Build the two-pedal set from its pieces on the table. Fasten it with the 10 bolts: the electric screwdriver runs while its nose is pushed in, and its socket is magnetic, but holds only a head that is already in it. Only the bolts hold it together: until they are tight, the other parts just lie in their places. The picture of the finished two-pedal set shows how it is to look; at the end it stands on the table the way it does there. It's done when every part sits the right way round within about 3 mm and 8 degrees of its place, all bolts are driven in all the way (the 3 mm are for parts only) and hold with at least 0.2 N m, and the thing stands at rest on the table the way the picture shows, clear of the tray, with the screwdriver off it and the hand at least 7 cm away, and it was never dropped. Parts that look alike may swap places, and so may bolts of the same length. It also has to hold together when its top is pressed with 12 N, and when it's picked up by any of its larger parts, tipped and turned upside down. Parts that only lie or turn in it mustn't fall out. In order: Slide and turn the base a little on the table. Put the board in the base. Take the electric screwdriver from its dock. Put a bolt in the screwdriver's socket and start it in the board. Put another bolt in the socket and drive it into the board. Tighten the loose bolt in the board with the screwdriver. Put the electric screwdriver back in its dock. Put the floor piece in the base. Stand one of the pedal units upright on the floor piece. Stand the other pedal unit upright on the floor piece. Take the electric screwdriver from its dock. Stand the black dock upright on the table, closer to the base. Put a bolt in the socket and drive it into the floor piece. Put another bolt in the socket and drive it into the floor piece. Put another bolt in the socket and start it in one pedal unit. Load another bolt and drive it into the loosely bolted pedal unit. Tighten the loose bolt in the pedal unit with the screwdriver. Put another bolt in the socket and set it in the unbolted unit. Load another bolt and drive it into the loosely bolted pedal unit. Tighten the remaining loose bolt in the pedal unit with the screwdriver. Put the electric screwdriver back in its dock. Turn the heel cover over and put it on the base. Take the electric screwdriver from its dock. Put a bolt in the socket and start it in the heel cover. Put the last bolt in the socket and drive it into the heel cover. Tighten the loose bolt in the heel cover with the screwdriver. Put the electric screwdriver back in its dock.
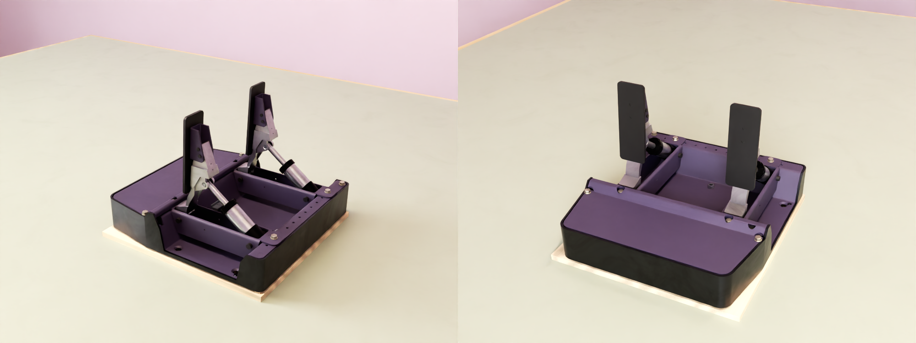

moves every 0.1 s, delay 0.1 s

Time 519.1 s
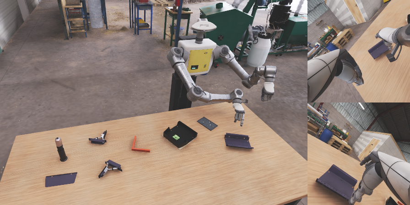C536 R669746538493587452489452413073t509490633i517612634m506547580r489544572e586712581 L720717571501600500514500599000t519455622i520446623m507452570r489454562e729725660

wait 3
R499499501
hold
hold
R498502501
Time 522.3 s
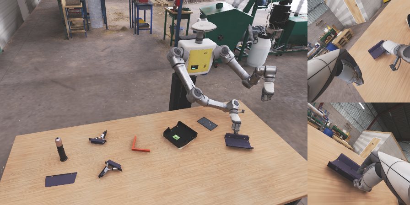C536 R668770535493588453489452413010t515532634i517569635m507547580r489544571e587720588 L720717571501600500514500599000t519455622i520446623m507452570r489454562e729725661

hold
hold
R499499501
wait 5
R499500499
R499502498
R498505496
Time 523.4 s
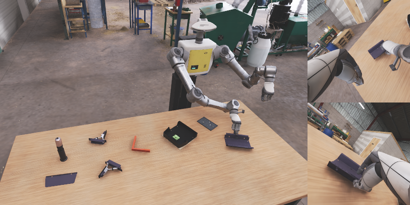C536 R668771535493588453489452413010t515531634i517569635m507547580r489544571e588720588 L720717571501600500514500599000t519455622i520446623m507452570r489454562e729725661

R498508495
R498508495499500499500
R499506497
hold
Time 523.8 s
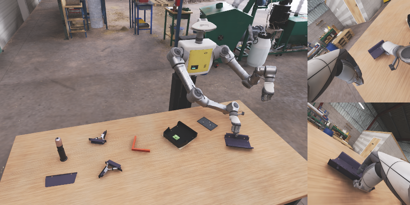C536 R668774533493587452489451413010t515531634i517569635m507547580r489544571e588721589 L720717571501600500514500599000t519455622i520446623m507452570r489454562e729725661

R499500500500500500500
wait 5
Rt500502500i500499500
Rt500504500i500496500
hold
Rt500503500i500496500
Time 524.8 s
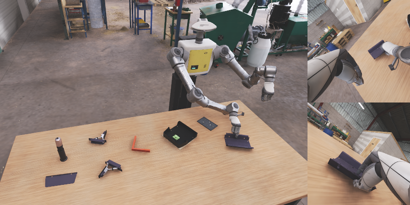C536 R668775532493587452489451413007t516534634i517567635m507547580r489544571e588721590 L720717571501600500514500599000t519455622i520446623m507452570r489454562e729725661

Rt500503500i500496500
Ri500496500
Rt500503500i500496500
Rt500503500i500496500
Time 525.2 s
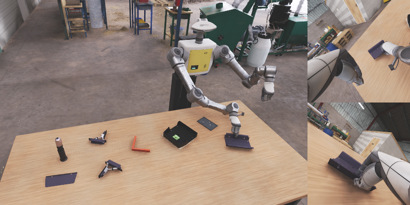C536 R668775532493587452489451413001t516537634i517563635m507547580r489544571e588721590 L720717571501600500514500599000t519455622i520446623m507452570r489454562e729725661

Rt500503500i500496500
Rt501503500i501495500
Rt501503501
Rt500503501
